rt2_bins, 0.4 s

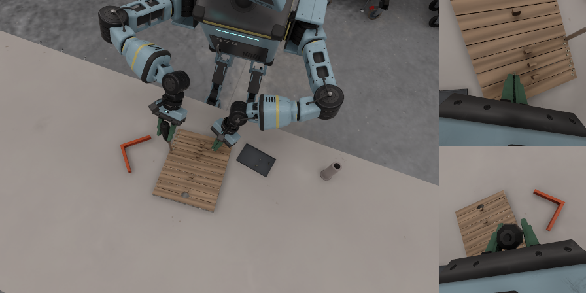R 616 -148 942, 54 -10 -83, -18 -98 0, 35. L 548 30 808, 35 -30 -89, -48 -87 10, 2. Base. Camera 1010 138 1811, -42 -8 -90, -28 96 5

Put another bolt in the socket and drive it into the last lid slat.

0 128 128 127 128 128 128 255 138 56 132 107 66 119 255 128 128 128
